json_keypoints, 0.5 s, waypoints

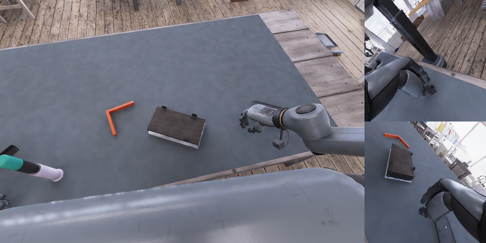R 352 -288 114, 0 0 -100, 86 51 0, 10, tips 17 34 123, 25 60 124, 6 60 124, -13 41 66. L 204 627 37, 1 0 -100, 45 89 0, 10, tips 17 -34 124, 25 -60 125, 6 -60 125, -13 -40 66. Base. Camera 113 -8 690, 45 -6 -89, -13 -99 0
{"right": {"points": [352.2, -288.4, 233.8, 339.3, -295.4, 113.7, 364.9, -280.3, 113.8], "thumb": [17.1, 33.5, 123.3], "index": [24.6, 59.6, 124.4], "middle": [5.6, 59.8, 124.3], "ring": [-13.1, 40.6, 66.3]}, "left": {"points": [203.4, 627.1, 156.9, 211.0, 640.2, 36.9, 197.5, 613.4, 36.9], "thumb": [16.5, -33.7, 123.6], "index": [24.7, -60.1, 124.6], "middle": [5.6, -60.3, 124.8], "ring": [-13.1, -40.2, 66.5]}, "base": [0.0, 0.0, 0.000]}

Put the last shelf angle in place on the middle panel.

{"right": {"points": [352.2, -288.2, 233.7, 339.3, -295.3, 113.7, 365.1, -280.1, 113.8], "thumb": [17.0, 33.4, 123.5], "index": [24.2, 59.1, 124.4], "middle": [5.6, 59.4, 124.3], "ring": [-13.3, 40.6, 66.0]}, "left": {"points": [203.7, 627.3, 137.7, 211.4, 640.5, 17.8, 198.0, 613.8, 17.7], "thumb": [16.6, -33.4, 123.6], "index": [24.4, -59.8, 125.0], "middle": [5.6, -59.8, 125.1], "ring": [-13.3, -40.4, 66.2]}}
